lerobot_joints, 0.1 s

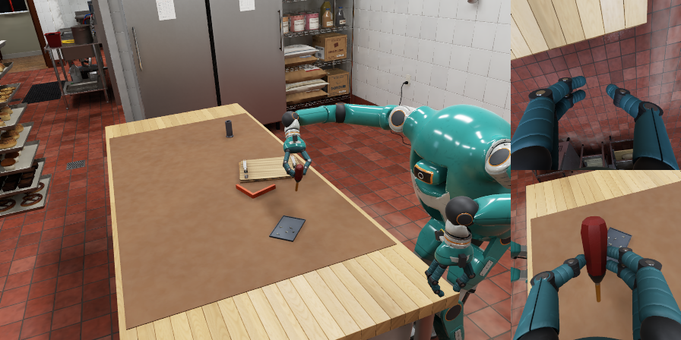R joints 48 82 -13 96 122 -71 33, 518 -289 943, 19 72 -67, 97 -26 1, 24, tips 0 -21 145, 12 21 146, -12 21 146. L joints 69 105 -48 118 -79 80 -161, 411 399 893, 0 0 -100, -96 27 0, 29, tips 0 24 145, 12 -22 146, -12 -23 146. Torso joints 404. Base. Camera 1092 1000 1669, -26 -85 -45, -94 33 -7
{"right_j1.pos": 47.9, "right_j2.pos": 82.1, "right_j3.pos": -13.1, "right_j4.pos": 96.3, "right_j5.pos": 122.1, "right_j6.pos": -71.1, "right_j7.pos": 33.3, "right_grip.pos": 19, "right_thumb_x.pos": 0.0, "right_thumb_y.pos": -20.9, "right_thumb_z.pos": 144.9, "right_index_x.pos": 11.5, "right_index_y.pos": 20.5, "right_index_z.pos": 145.9, "right_middle_x.pos": -11.5, "right_middle_y.pos": 20.7, "right_middle_z.pos": 146.3, "left_j1.pos": 69.3, "left_j2.pos": 104.9, "left_j3.pos": -47.5, "left_j4.pos": 117.6, "left_j5.pos": -79.2, "left_j6.pos": 80.4, "left_j7.pos": -160.7, "left_grip.pos": 23, "left_thumb_x.pos": 0.0, "left_thumb_y.pos": 23.9, "left_thumb_z.pos": 145.5, "left_index_x.pos": 11.5, "left_index_y.pos": -22.3, "left_index_z.pos": 146.4, "left_middle_x.pos": -11.5, "left_middle_y.pos": -22.7, "left_middle_z.pos": 146.4, "t1.pos": 403.6, "forward.pos": 0.0, "left.pos": 0.0, "turn_left.pos": 0.0}

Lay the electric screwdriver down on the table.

{"right_j1.pos": 55.1, "right_j2.pos": 82.3, "right_j3.pos": -19.3, "right_j4.pos": 97.1, "right_j5.pos": 115.8, "right_j6.pos": -75.7, "right_j7.pos": 37.3, "right_grip.pos": 7, "right_thumb_x.pos": 0.0, "right_thumb_y.pos": 1.5, "right_thumb_z.pos": 135.8, "right_index_x.pos": 11.5, "right_index_y.pos": 2.6, "right_index_z.pos": 139.0, "right_middle_x.pos": -11.5, "right_middle_y.pos": 3.6, "right_middle_z.pos": 140.2, "left_j1.pos": 69.2, "left_j2.pos": 104.9, "left_j3.pos": -47.5, "left_j4.pos": 117.5, "left_j5.pos": -79.0, "left_j6.pos": 80.3, "left_j7.pos": -160.8, "left_grip.pos": 23, "left_thumb_x.pos": 0.0, "left_thumb_y.pos": 23.8, "left_thumb_z.pos": 145.5, "left_index_x.pos": 11.5, "left_index_y.pos": -23.2, "left_index_z.pos": 146.3, "left_middle_x.pos": -11.5, "left_middle_y.pos": -22.8, "left_middle_z.pos": 146.4, "t1.pos": 403.6, "forward.pos": 0.0, "left.pos": 0.0, "turn_left.pos": 0.0}
